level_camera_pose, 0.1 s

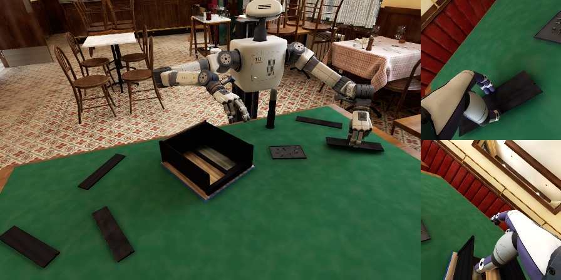R 92 479 867, 27 87 -42, 46 -50 -73, 96, tips 15 -11 123, 23 106 124, 6 105 125, -10 40 66, -21 38 60. L 615 646 931, -4 100 0, 23 1 97, 44, tips 14 -16 124, 23 -73 125, 6 -76 125, -10 -43 56, -22 -42 51. Base. Camera 1441, -2 55 83, 100 4 0
R523620467527587458546450427096t500500500i500500500m500500500r500500500l500500500 L654662483496600500523501597044t500500500i500500500m500500500r500500500l500500500 B500500500

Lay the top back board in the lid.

Rt500499500i499500500r499500500l501500500 L653655483482598504522501598029t504470493i499513497m499515495r499500500
